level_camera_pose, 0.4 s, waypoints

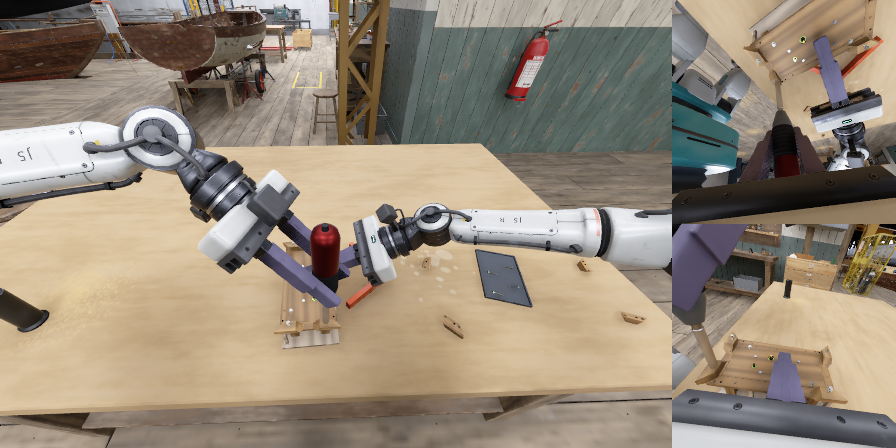R -54 411 292, -89 46 -7, -9 -1 100, 0. L -2 291 188, 68 69 -22, 30 1 95, 36. Base. Camera 1258, 0 68 73, 100 0 0
R486603323411546493491499600000 L499573297568569478530501595036 B500500500

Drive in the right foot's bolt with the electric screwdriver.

R487604323412547492491500600000 L499572297568569477531500595001
